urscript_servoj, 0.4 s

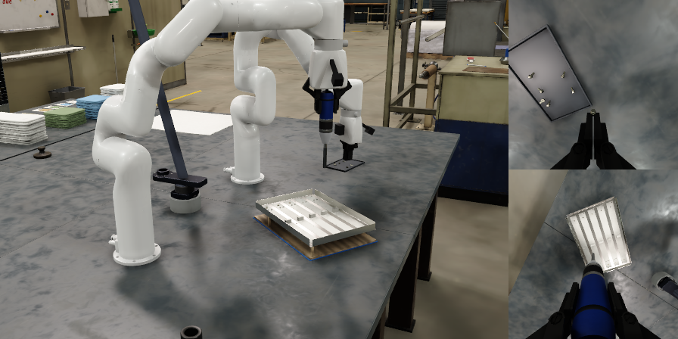R joints 72 18 -35 74 10 91 93, 452 51 1128, 0 -1 -100, -82 -57 0, 38. L joints -70 1 36 144 -3 36 17, 377 551 836, -3 0 -100, 76 -65 -2, 2. Camera 911 -1338 1432, -42 85 -32, 90 44 -1
servoj([1.2506, 0.3159, -0.6181, 1.2940, 0.1752, 1.5880, 1.6277]) # right
rq_move(147) # right
servoj([-1.2247, 0.0127, 0.6235, 2.5213, -0.0465, 0.6305, 0.2946]) # left
rq_move(250) # left

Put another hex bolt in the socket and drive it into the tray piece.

servoj([1.2506, 0.3155, -0.6183, 1.2909, 0.1751, 1.5904, 1.6280]) # right
rq_move(252) # right
servoj([-1.0346, -0.1867, 0.6597, 2.6801, 0.2067, 0.5558, -0.1961]) # left
rq_move(255) # left
